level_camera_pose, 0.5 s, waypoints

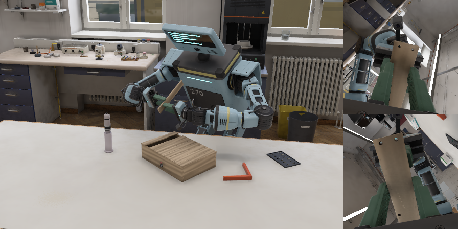R -31 637 1804, 78 0 -63, 31 87 39, 33. L -23 652 1764, -78 0 62, -31 -87 -39, 22. Base. Camera 1643, 0 37 93, 100 -1 0
R492659701578500437531587539033 L494663691422500562469413461022 B500500500

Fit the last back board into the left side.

R492659701578500437531587539000 L493663692
